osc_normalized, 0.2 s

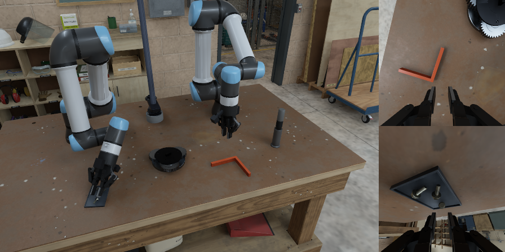R 555 -342 49, 55 -47 -70, 65 76 0, 23. L 483 240 152, 0 0 -100, -93 -37 0, 24. Camera 1419 -227 825, -81 25 -52, 30 95 -1

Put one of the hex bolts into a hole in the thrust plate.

[0.018, -0.007, -0.020, 0.000, 0.000, -0.023, 0.46, 0.000, 0.000, 0.000, 0.000, 0.000, 0.000, 0.43]
